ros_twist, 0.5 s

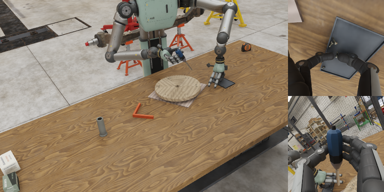R 563 -16 1037, 86 49 16, 50 -72 -49, 25, tips 0 -23 145, 23 20 147, 0 20 146, -23 19 146. L 570 266 767, 12 -5 -99, -54 83 -11, 6, tips 0 13 129, 23 -102 129, 0 -11 130, -23 -102 129. Base. Camera 2112 -591 1801, -83 17 -53, 27 96 -11

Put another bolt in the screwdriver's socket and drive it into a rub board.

right_twist: {linear: {x: 0.000, y: 0.000, z: 0.000}, angular: {x: 0.00, y: 0.00, z: 0.00}}
right_gripper: {position: 0.010}
right_thumb: {thumb_x: 0.000, thumb_y: 0.000, thumb_z: 0.000}
right_index: {index_x: 0.000, index_y: 0.000, index_z: 0.000}
right_middle: {middle_x: 0.000, middle_y: 0.000, middle_z: 0.000}
right_ring: {ring_x: 0.000, ring_y: 0.000, ring_z: 0.000}
left_twist: {linear: {x: 0.000, y: 0.000, z: -0.008}, angular: {x: 0.00, y: 0.00, z: 0.00}}
left_gripper: {position: 0.000}
left_thumb: {thumb_x: 0.000, thumb_y: -0.011, thumb_z: -0.001}
left_index: {index_x: 0.000, index_y: 0.000, index_z: 0.000}
left_middle: {middle_x: 0.000, middle_y: 0.010, middle_z: 0.000}
left_ring: {ring_x: 0.000, ring_y: 0.000, ring_z: 0.000}
cmd_vel: {linear: {x: 0.000, y: 0.000}, angular: {z: 0.000}}
